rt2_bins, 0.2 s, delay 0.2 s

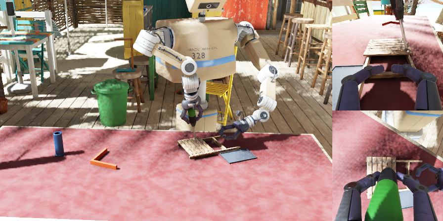R 307 -215 149, -26 25 -93, 14 97 22, 28, tips 0 -22 146, 0 23 146. L 358 -77 52, -11 -93 -35, -99 12 0, 12, tips 0 15 130, 0 -14 130. Base. Camera 1644 -1047 828, -82 43 -37, 46 89 0

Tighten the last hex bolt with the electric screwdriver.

0 129 129 136 124 126 128 229 128 128 128 128 128 128 128 128 128 128 128 128 230 128 128 128 128 128 128 128 128 128
